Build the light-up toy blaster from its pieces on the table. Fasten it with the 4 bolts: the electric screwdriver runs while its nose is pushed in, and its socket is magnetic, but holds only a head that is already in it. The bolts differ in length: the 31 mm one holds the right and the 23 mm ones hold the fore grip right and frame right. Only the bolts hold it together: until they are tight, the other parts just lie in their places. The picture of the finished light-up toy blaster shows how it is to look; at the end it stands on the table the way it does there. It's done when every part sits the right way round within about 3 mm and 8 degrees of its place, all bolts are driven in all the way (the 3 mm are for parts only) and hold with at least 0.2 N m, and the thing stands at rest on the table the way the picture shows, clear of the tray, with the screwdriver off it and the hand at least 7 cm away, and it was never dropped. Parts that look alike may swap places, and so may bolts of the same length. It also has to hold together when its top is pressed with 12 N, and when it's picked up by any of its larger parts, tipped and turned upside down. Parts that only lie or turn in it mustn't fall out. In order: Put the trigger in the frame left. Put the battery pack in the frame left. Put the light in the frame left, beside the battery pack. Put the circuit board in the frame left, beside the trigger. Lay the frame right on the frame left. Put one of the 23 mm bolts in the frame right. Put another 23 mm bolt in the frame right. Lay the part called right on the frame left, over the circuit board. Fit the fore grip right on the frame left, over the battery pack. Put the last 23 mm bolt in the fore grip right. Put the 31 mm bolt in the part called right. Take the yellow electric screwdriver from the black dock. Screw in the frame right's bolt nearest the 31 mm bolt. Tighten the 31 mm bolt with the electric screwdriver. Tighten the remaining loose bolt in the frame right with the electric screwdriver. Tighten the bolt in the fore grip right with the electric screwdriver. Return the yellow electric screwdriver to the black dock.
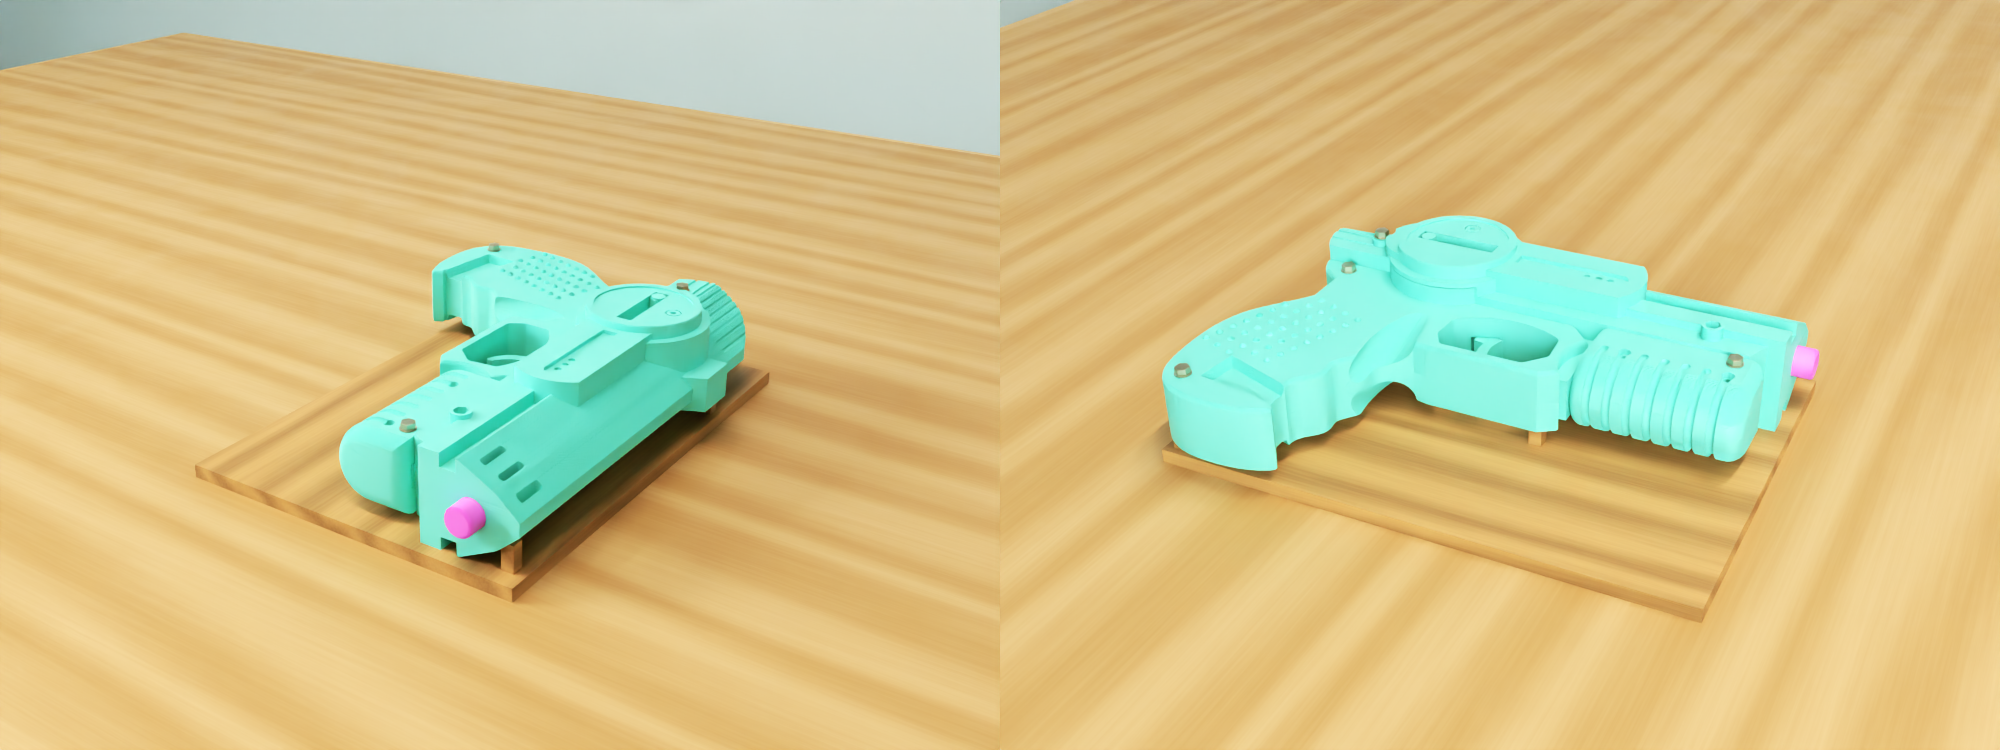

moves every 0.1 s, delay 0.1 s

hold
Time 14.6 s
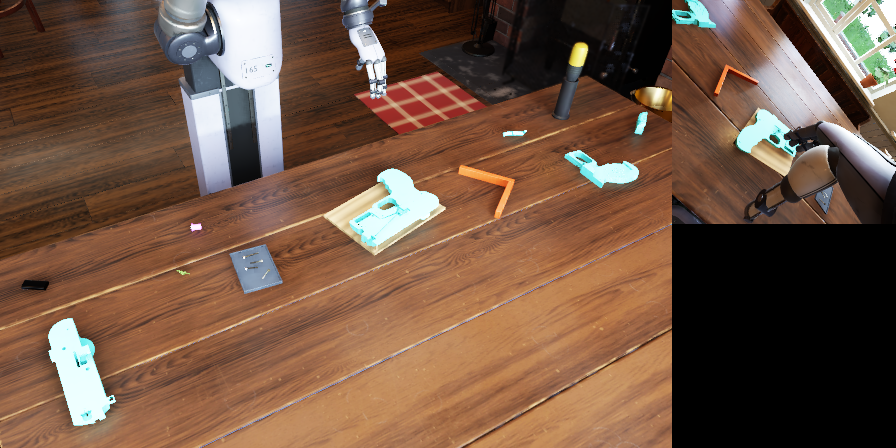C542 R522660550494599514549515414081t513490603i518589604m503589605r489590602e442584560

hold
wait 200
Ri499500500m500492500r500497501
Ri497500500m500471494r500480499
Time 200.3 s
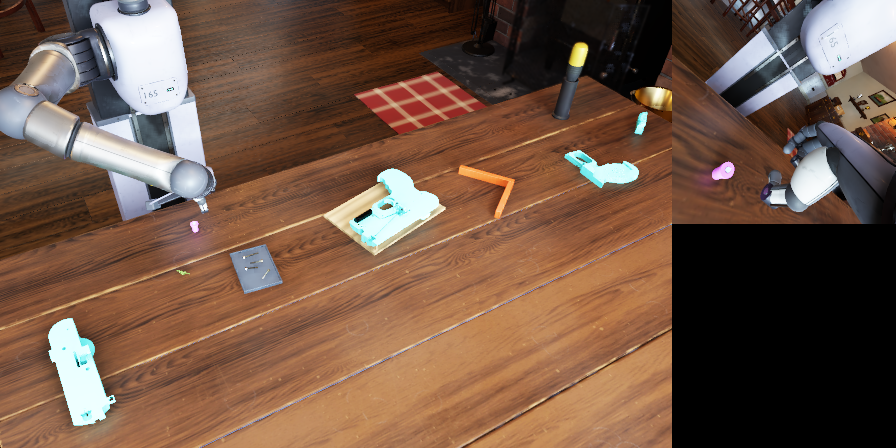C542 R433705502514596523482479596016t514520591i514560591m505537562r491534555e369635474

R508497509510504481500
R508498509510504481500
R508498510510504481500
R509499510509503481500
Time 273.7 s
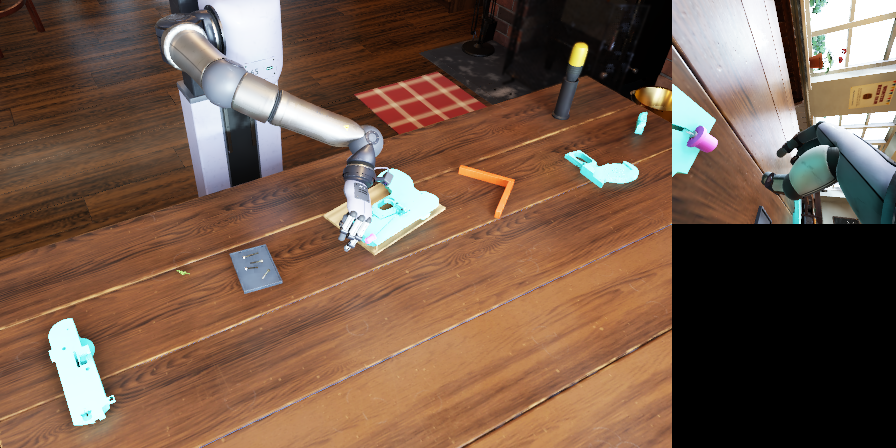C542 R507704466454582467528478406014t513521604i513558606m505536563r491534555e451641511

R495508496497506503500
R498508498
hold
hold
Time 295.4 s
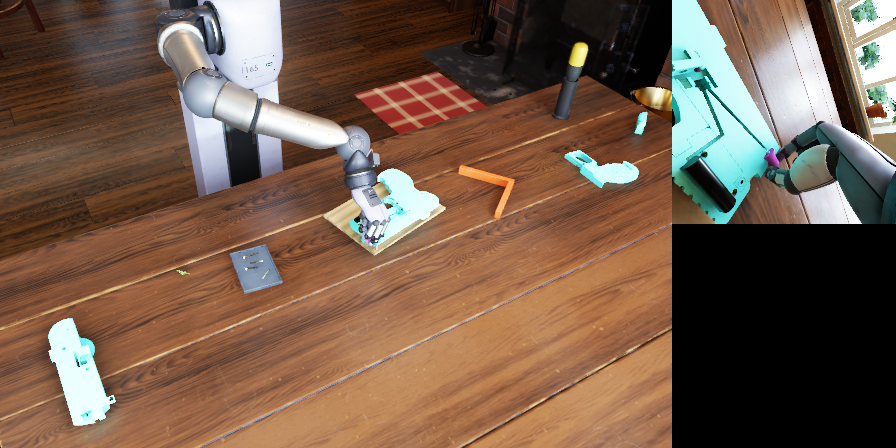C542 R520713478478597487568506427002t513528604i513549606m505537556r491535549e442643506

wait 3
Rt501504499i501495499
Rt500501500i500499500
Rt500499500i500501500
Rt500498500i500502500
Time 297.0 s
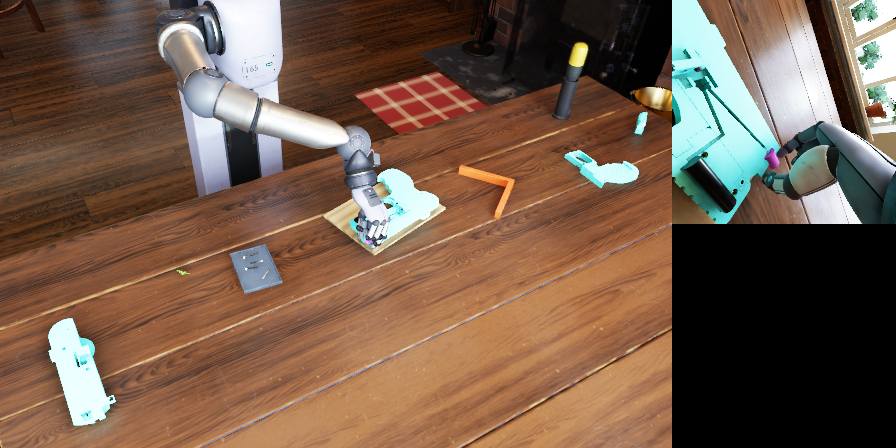C542 R520713478477596487568506427013t513521604i513558605m505535560r491534555e442643506

hold
Rm500501501
hold
Rm500501501
Rm500501501
hold
R501497502
R502493502
R503487502
R503482502
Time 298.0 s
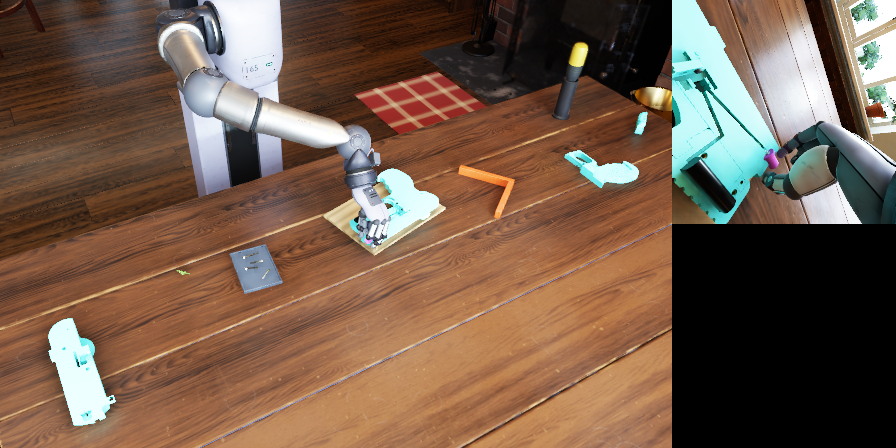C542 R520713479477596487568506427013t513521604i513558605m505537562r491534555e442643506

R503477502
R503472503
R502472502e498489500
R501475502
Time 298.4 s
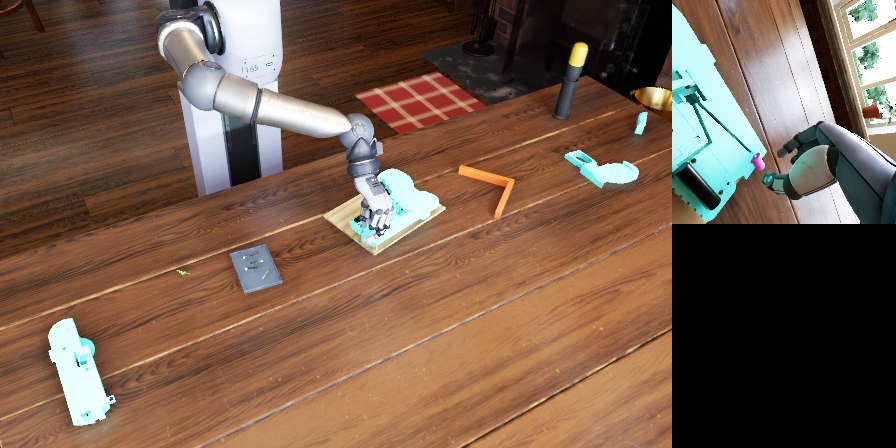C542 R521705479477596486568506427013t513521604i513558605m505537562r491534555e442639507

R500484501
hold
hold
hold
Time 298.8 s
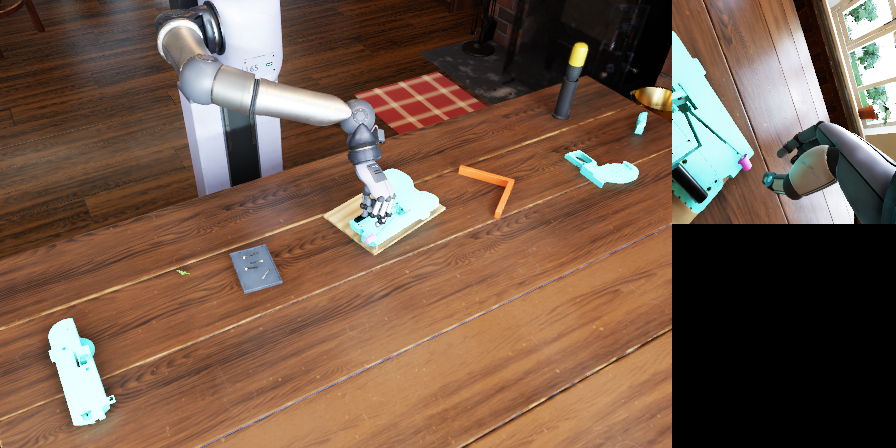C542 R521699479477596486568506427013t513521604i513558605m505537562r491534555e441636507

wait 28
R499499500499501501500
R496500497497504501500
R493501495494507501500
R490503493491510502500
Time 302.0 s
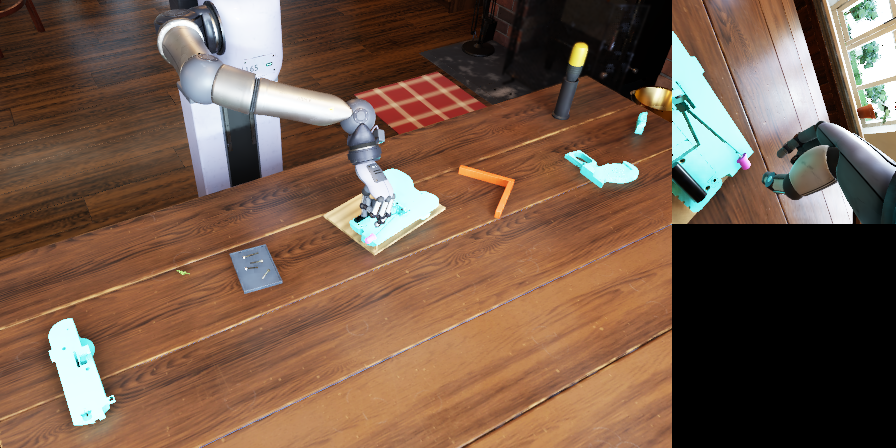C542 R521699479476596486567505426013t513521604i513558605m505537562r491534555e442636507

R488504491489512503500
R487504489488514504500
R486504488488515504500
R486504487488516504500e511506504
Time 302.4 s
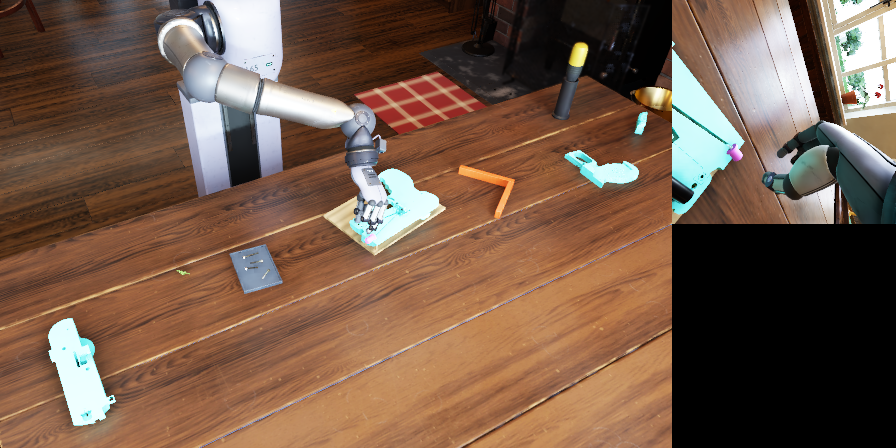C542 R516700475471593478556498417013t513521604i513558605m505537562r491534555e443635508

R486505487488516504500
R486506487488516505500
R487506488488515506500
R488505489489514506500
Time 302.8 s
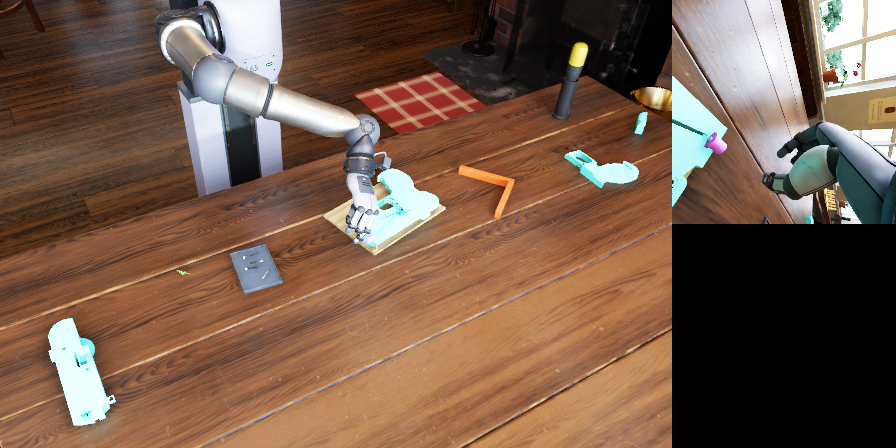C542 R511702469461588472539488409013t513521604i513558605m505537562r491534555e448638509

R489506491490513506500
R490506492492511505500
R492507494494508503500
R494508497496505502500
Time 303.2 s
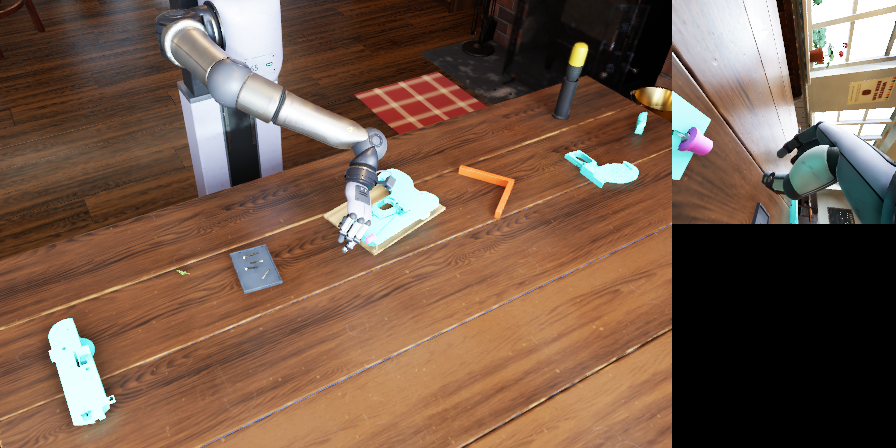C542 R506704465451581469525478406013t513521604i513558605m505537562r491534555e453641512

R496508499
R498504500498501501500
hold
hold
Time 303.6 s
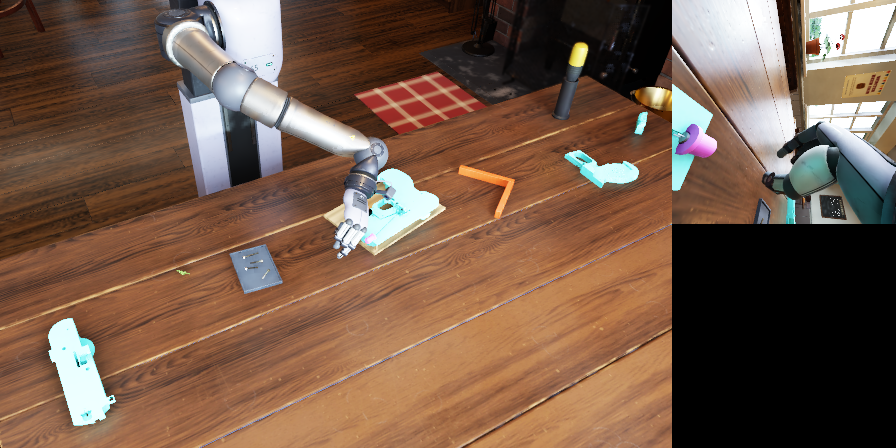C542 R504707464448579468521475405013t513521604i513558605m505537562r491534555e455643513

hold
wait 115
R500498501t500502500i500498500
R499490501t500504499i500497499
R495481501500501500500t500508498i501492498m500500498r500500498e492490496
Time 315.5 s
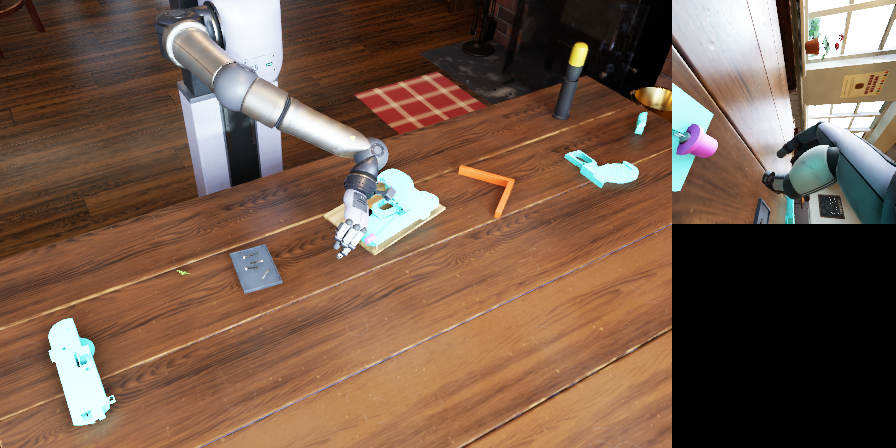C542 R504707464447579468521475405012t513522604i513557605m505537562r491534555e455643513

R481477499500503501500t501513497i502488497m500500497
R465479497500506501500t501511497i502489497r500500498
R449484495499508502500t501508498i501493498m500500497r500500498e462482482
R440489496499509502500t499490503i498510503m500500502r500500502
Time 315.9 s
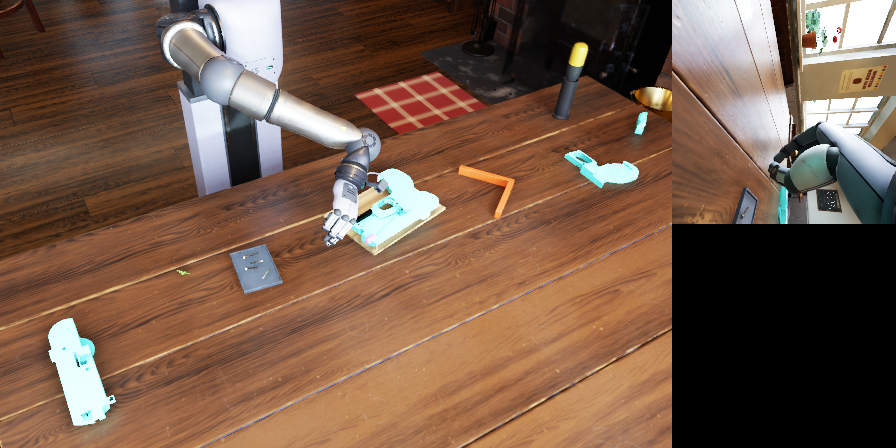C542 R496699463445578470517475405000t514534601i515545602m506537559r491534553e450639510

R436495496499510502500m500500502
R436500496499510502500e456492488
R437501495499510502500m500500502
R437500494499510502500
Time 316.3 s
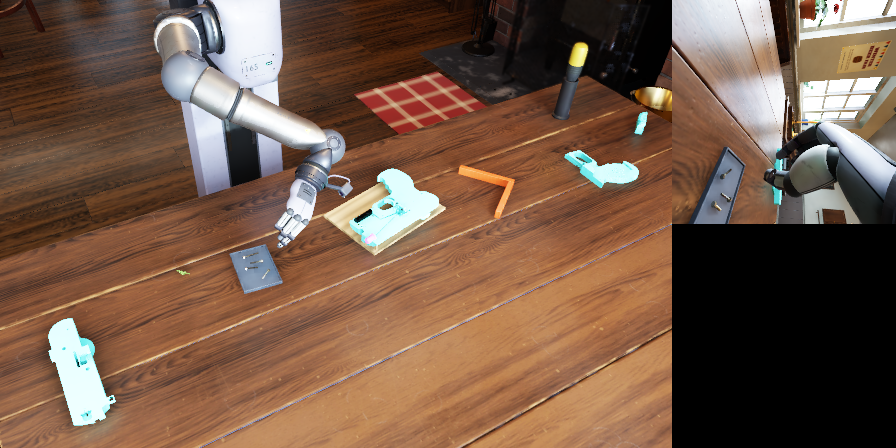C542 R474698462441577475506474404009t512524604i513555605m506537561r491534555e434633505

R437499494500510502500
R437498494500511503500e461488500
R437497495500511503500
R438497495499510503500
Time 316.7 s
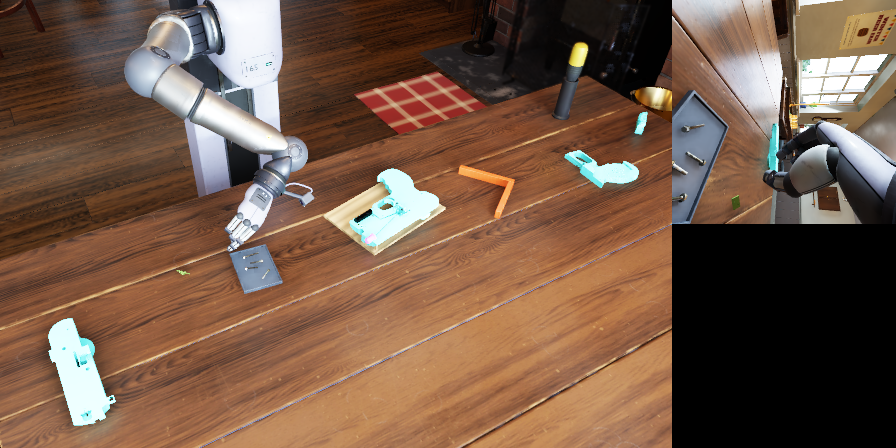C542 R451698459436575482495473404010t513523605i513556605m506537562r491534555e418630503

R438497495499510502500
R438498495499510502500e457500507
R438500496499510502500
R439502497499510502500
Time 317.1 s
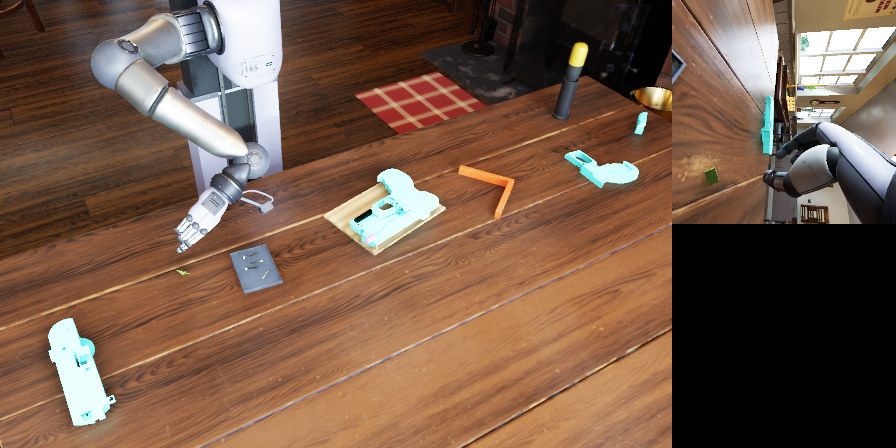C542 R428697457433573490484472405010t513523605i513556605m506537562r491534555e404628505

R442506497499509502500
R447511496500509502500e469510509
R460517497500506502500
R474521498500504502500
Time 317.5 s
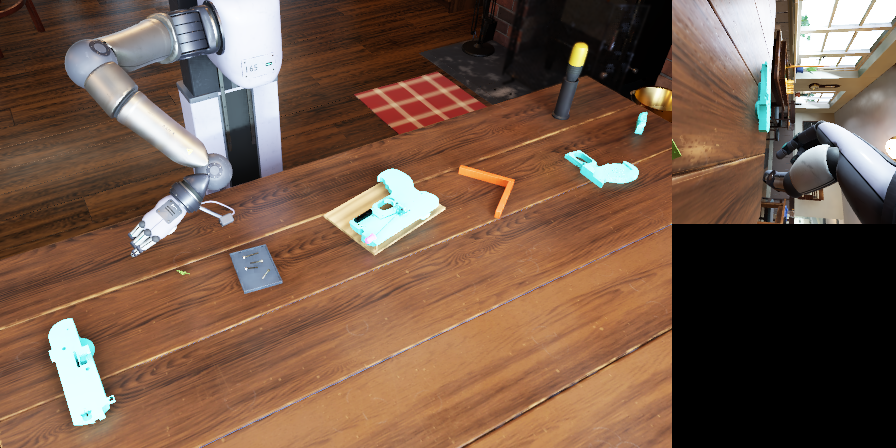C542 R407700456431572497474471408010t513523605i513556605m506537562r491534555e390630509

R488522500499502501500
R496519501
R500513501
hold
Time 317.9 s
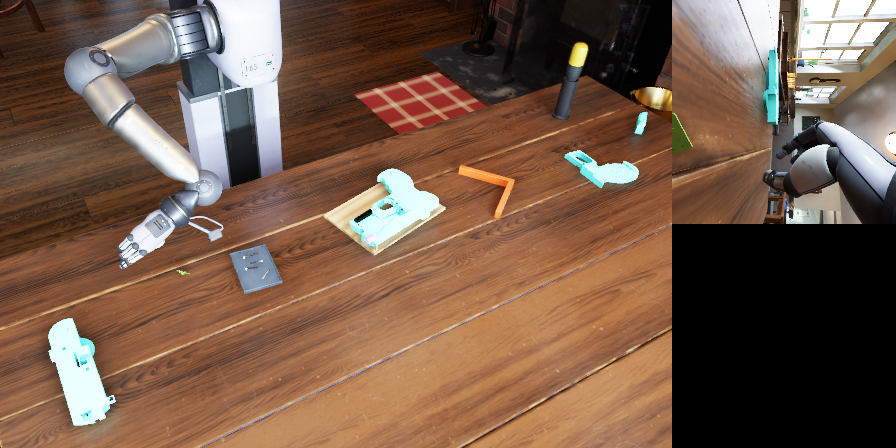C542 R402708456430571498472470409010t513523605i513556605m506537562r491534555e389634508

hold
hold
hold
hold
R500499501
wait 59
R501497501
R501488501
R500478501500500499500
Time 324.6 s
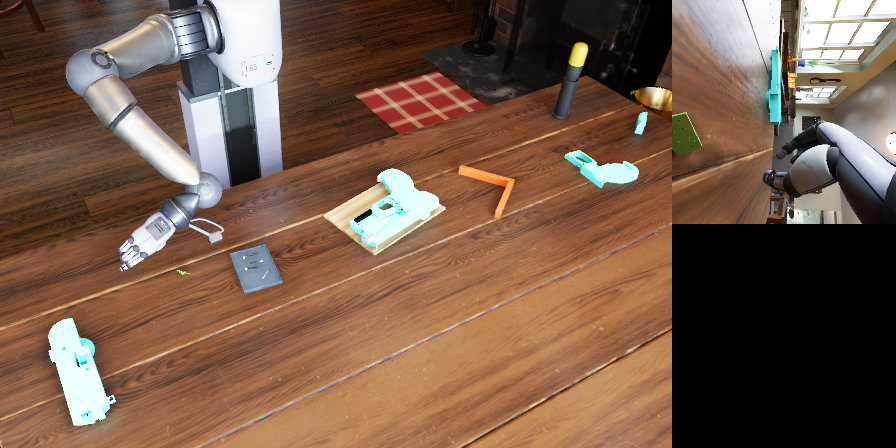C542 R402709456430571498472470409010t513523605i513556605m506537562r491534555e390634508

R500470503499499495500
R501469505497498490500
R502478506496497485500e465501521
R501489507495497481500
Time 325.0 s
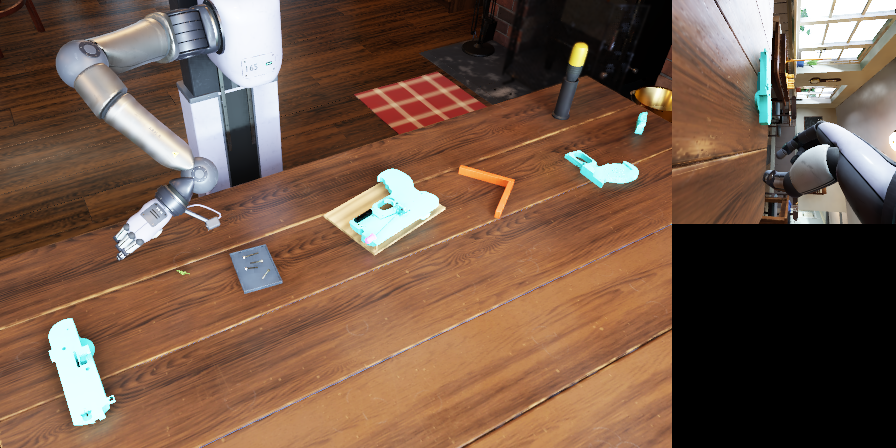C542 R403700456434575497471471409010t513523605i513556605m506537562r491534555e384631511

R500497508495496480500
R500499508495496479500
R500500509495496479500
R500500508495496479500
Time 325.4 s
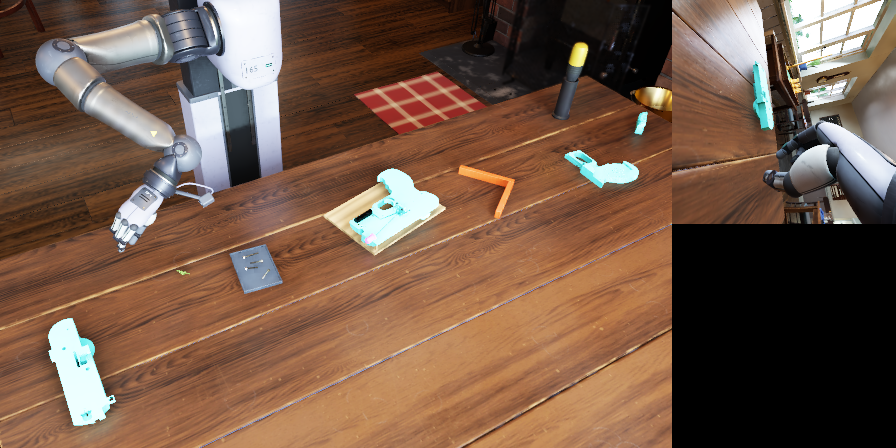C542 R404698458454588489469473409010t513523605i513556605m506537562r491534555e370635520

R500500508495496479500
R501500507495496479500
R501501507496497478500
R501501507496497478500e483538538
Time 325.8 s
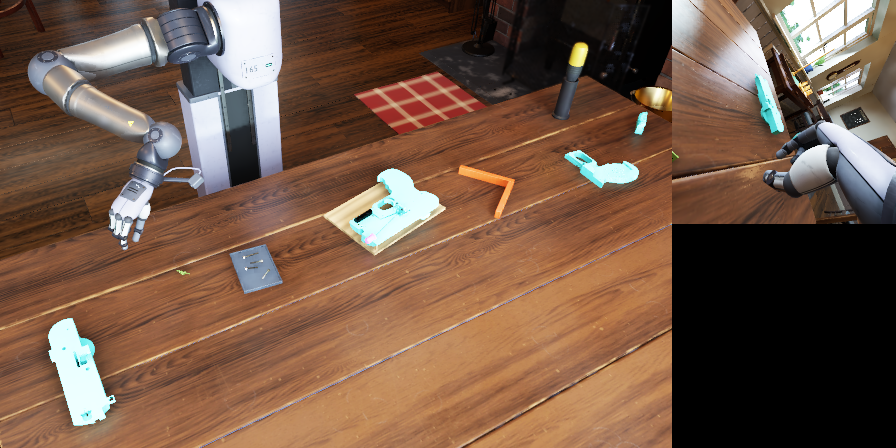C542 R405698461479596482466476409010t513523605i513556605m506537562r491534555e359648532

R501501507496496478500
R500502507496496479500
R500502507497496479500
R500503507497496479500
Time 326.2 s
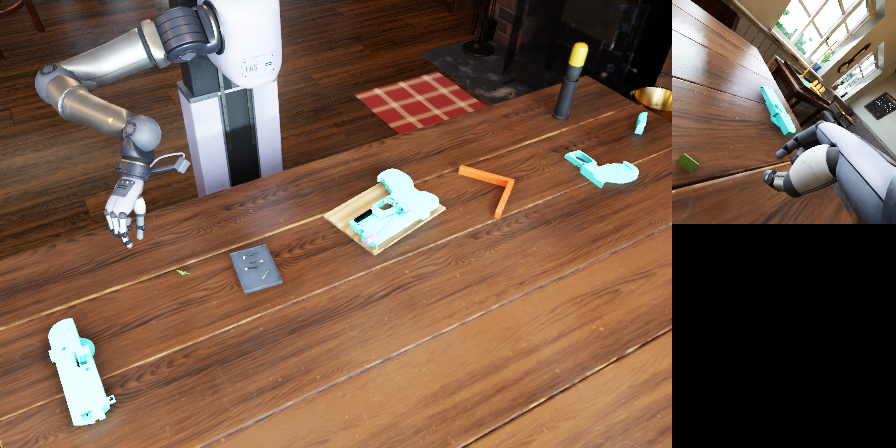C542 R406699463506597477465481408010t513523605i513556605m506537562r491534555e354661546

R501503506498496478500
R501504506498496478500
R501504507498497478500
R501504507498497478500
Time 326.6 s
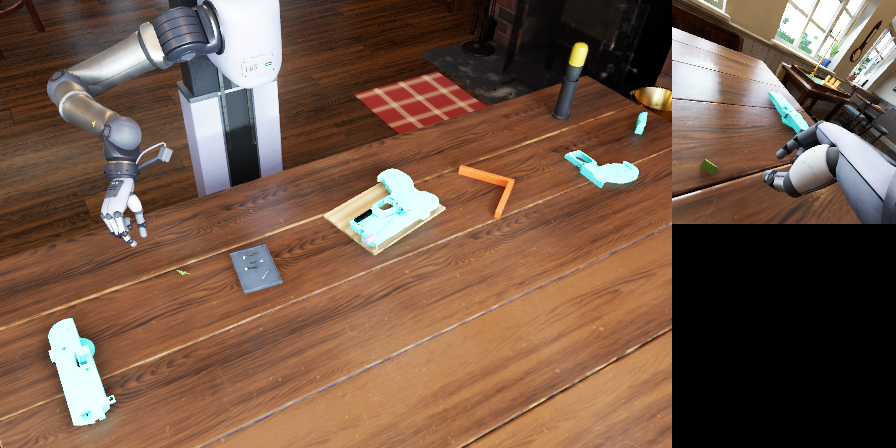C542 R407700465533591476465488407010t513523605i513556605m506537562r491534555e353671557

R501506507498497479500
R501509506498496481500
R500515505498497485500
R500519504499498488500e504510514
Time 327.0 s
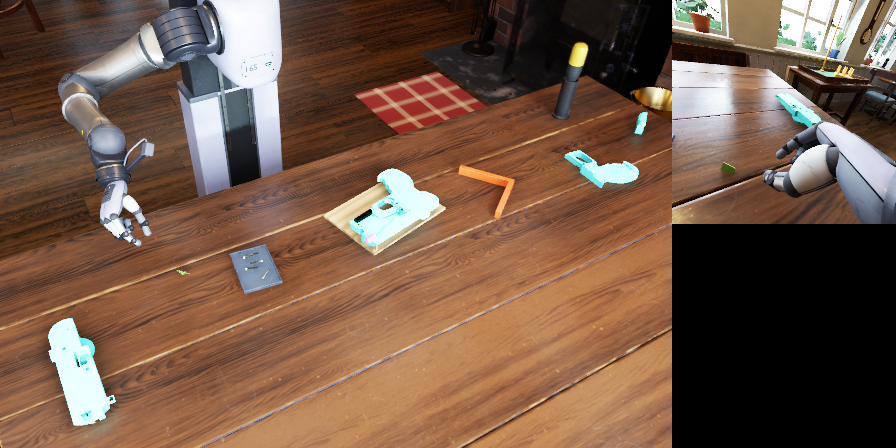C542 R408702468556579476467495406010t513523605i513556605m506537562r491534555e354676567

R500520502
R501519501
R501513500
hold
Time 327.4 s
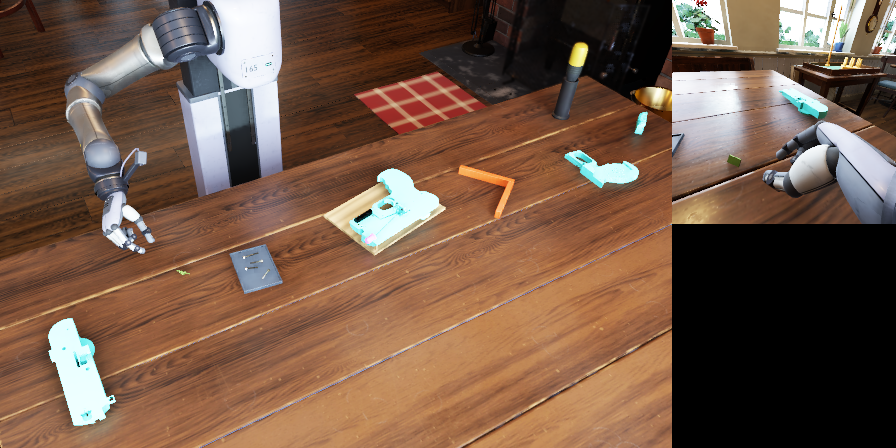C542 R408708469565572476468497405010t513523605i513556605m506537562r491534555e355679571

hold
R501500500500500500500
hold
R501499500
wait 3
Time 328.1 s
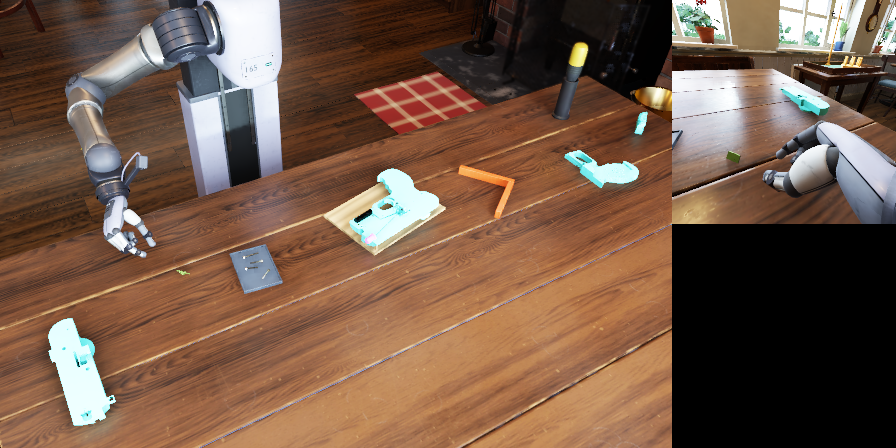C542 R408710469565572476468497405010t513523605i513556605m506537562r491534555e356679571

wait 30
R502500500
R509500497
R518501493
R527504489500499500500
R533506486
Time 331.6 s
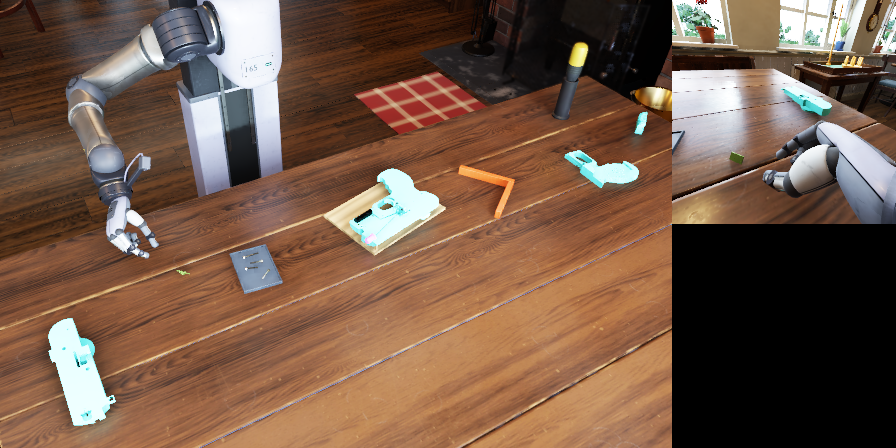C542 R411710468565572476468497405010t513523605i513556605m506537562r491534555e356680569

R532507487499499499500
R527507489499499499500
R519509493
R512510496
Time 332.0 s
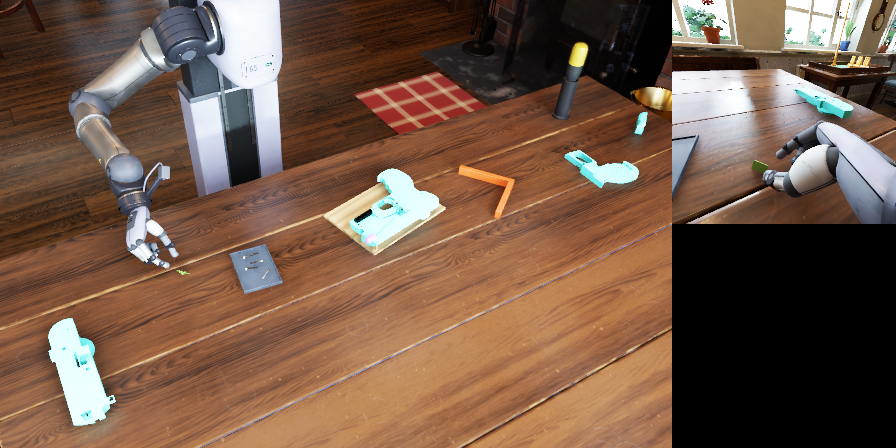C542 R421713463566572477469497405010t513523605i513556605m506537562r491534555e360684561

R506510498
R502508499
R501505500
hold
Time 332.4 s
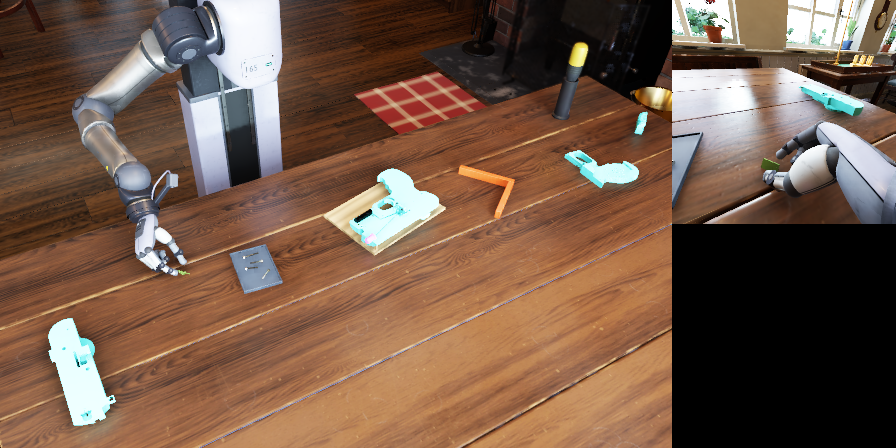C542 R424716462566571477470497405010t513523605i513556605m506537562r491534555e361686559

R501500501
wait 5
R501500500
R500501500
R500502500
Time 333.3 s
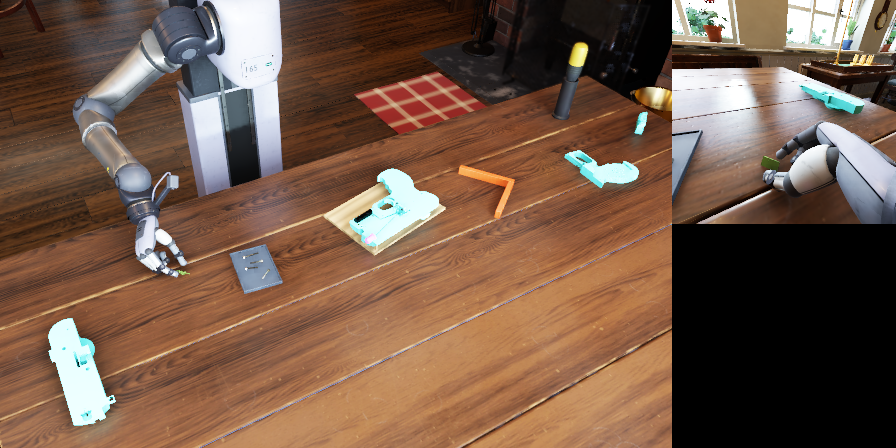C542 R424717462566571477470497405010t513523605i513556605m506537562r491534555e362686559

R501503500
R501503500
R501502500
R501499500
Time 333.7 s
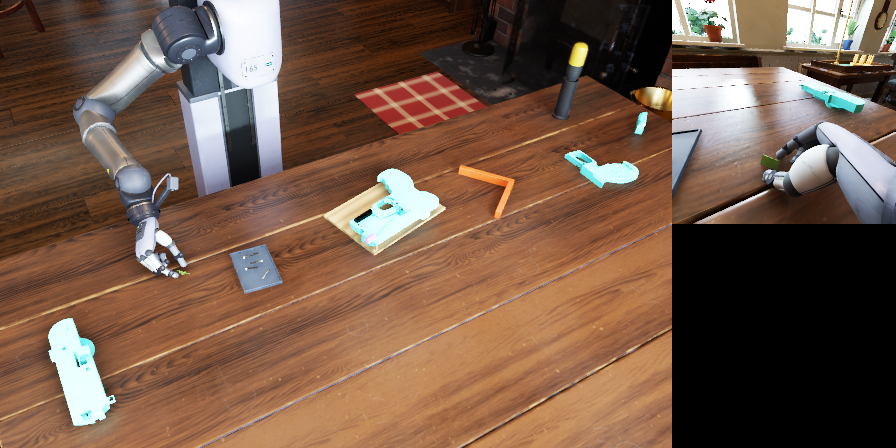C542 R424718462566571477470497405010t513523605i513556605m506537562r491534555e362686559

R501499500
Rt499499500
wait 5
Rt500502500i500499500
Rt500503499i500497499
R501500501t501506499i501494499m500500498r500500498
R500501501t500506499i501494499m500500497
R500502500r500500498
Rt500504499i500497499m500500497r500500498
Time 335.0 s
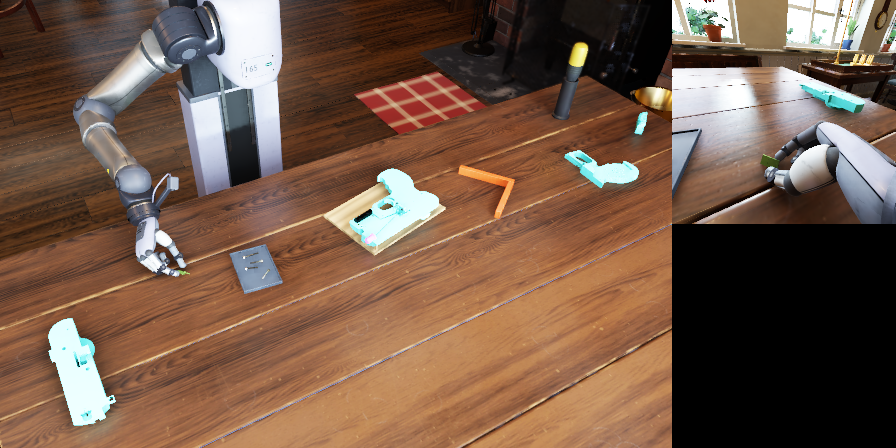C542 R424718462566571477470497405003t513528604i513551604m506537561r491534554e362686559

R501501500m500500497r500500498
Ri500498500r500500498
Ri500499500m500500498r500500498
Rm500500498r500501498
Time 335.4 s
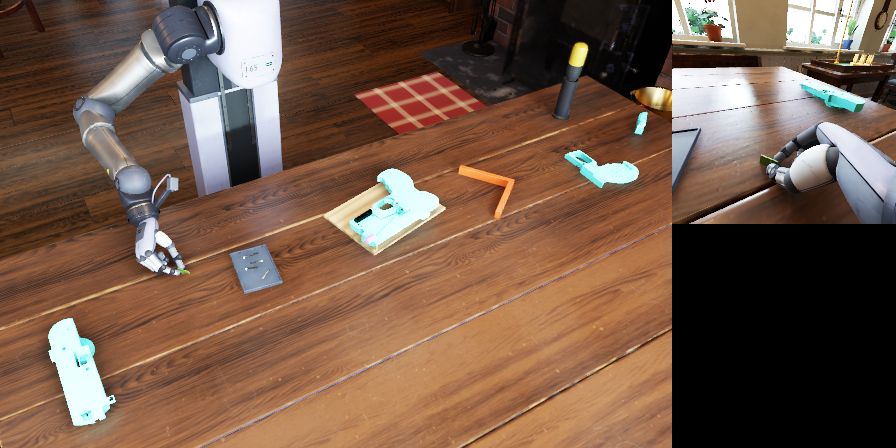C542 R424718462566571477470497405000t514531603i514548604m506537557r491534552e362686559

R501501500t499502500i500499500
Rr500501499
hold
Rt499502500i500498500r500500499
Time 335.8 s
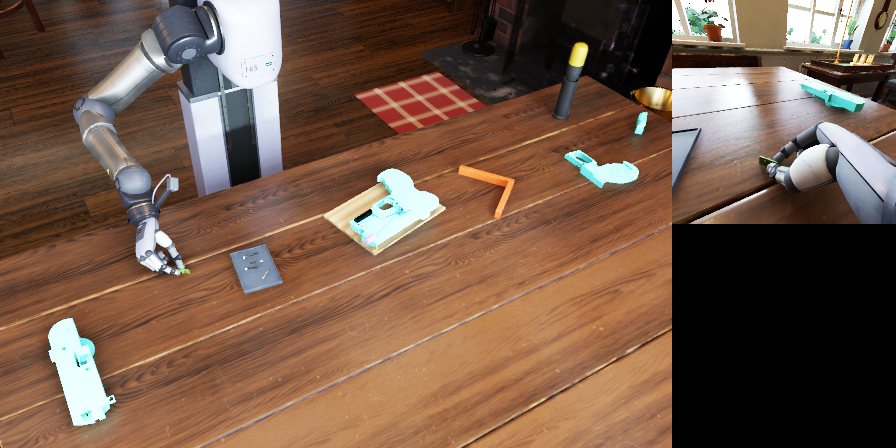C542 R424718462566571477470497405000t514532603i514547604m506537555r491535550e362686559

hold
Rt499503499
R501501500i500498499
Rt499503499
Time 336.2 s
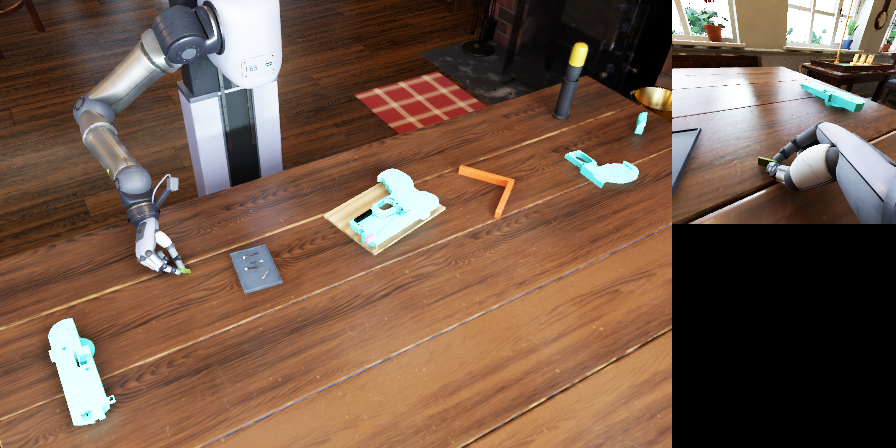C542 R424718462566571477470497405000t514532603i514546604m506537555r491535549e362686559

Ri500498499
hold
hold
hold
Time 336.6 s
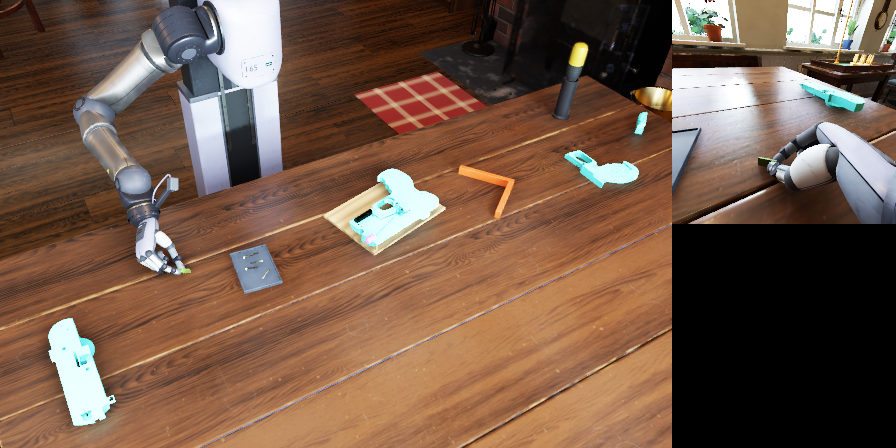C542 R424718462566571477470497405000t514533603i514546604m506537555r491535549e362687559

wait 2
Rt499503499i501497499
Rt499505499i501496499m500501499r500501499
Ri501495499m500501498
R501500500r500501499
hold
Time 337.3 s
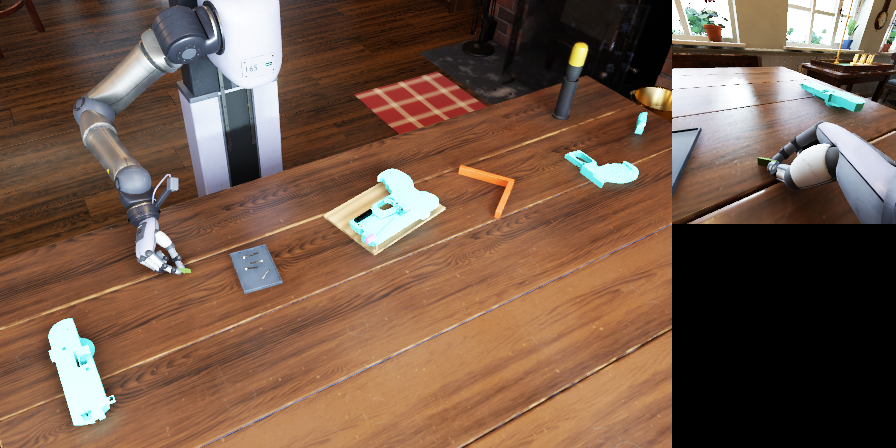C542 R424718462566571477470497405000t514534603i514545604m506538554r491536548e362686559

R501499500t499506498i500495498r500500499
Rm500500499
R501498500
hold
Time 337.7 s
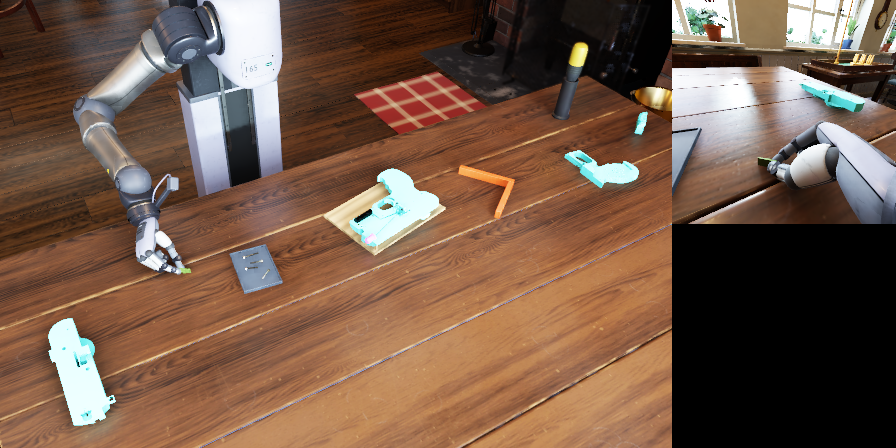C542 R424718462566571477470497405000t514534603i514545604m506538553r491536547e362686559

R501498500
R501498500
hold
hold
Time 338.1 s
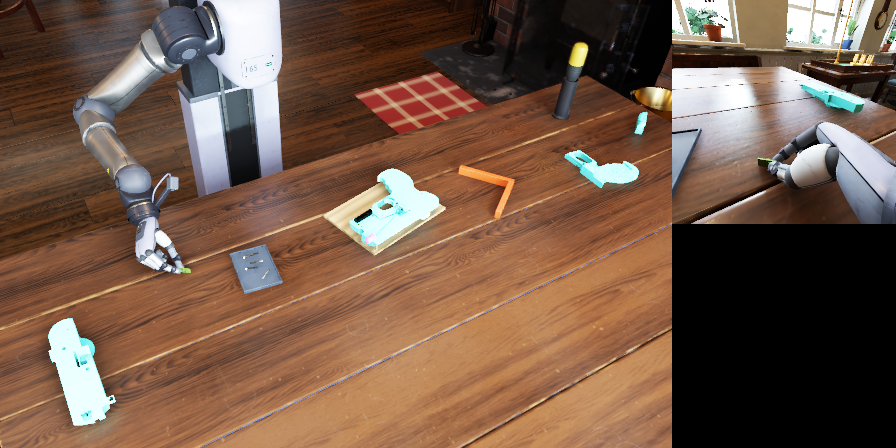C542 R424718462566571477470497405000t514534603i514545604m506538553r491536547e362686559

Rt501505498
hold
hold
hold
hold
